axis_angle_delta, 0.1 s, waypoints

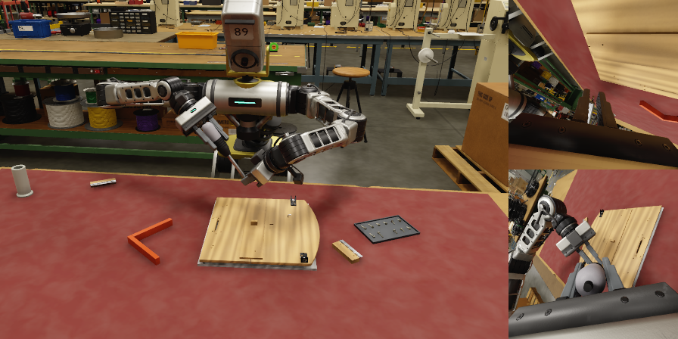R 471 -18 219, 34 73 -60, 60 -65 -46, 33. L 467 63 108, -44 -62 -65, 89 -37 -26, 14. Base. Camera 1515 219 628, -90 -12 -42, -13 99 0

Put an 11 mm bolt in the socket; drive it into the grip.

right position: 0.0 -0.1 0.0; rotation: -0.20 0.92 -0.33 0.2; gripper: 2.3
left position: 0.0 0.0 0.1
base: -0.1 0.0 0.0
